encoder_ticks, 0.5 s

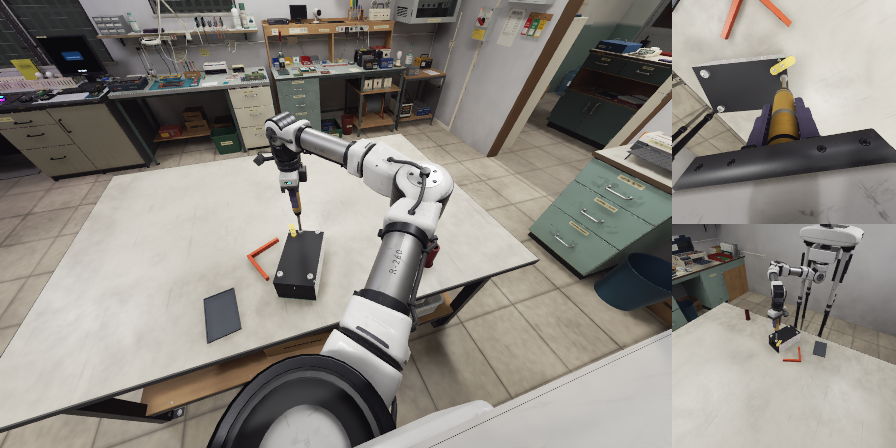R joints 50 100 -91 87 -80 90 -39, 804 -63 248, 0 -1 -100, 97 -25 1, 30. Torso joints 682. Base. Head -17 47. Camera 246 -23 714, 66 -20 -73, -29 -96 0
2615,3187,1016,3034,1133,3077,1608,30,682,0,0,2048,1854,2578

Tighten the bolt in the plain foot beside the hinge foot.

2614,3182,1012,3032,1132,3073,1606,1,682,0,0,2048,1855,2578
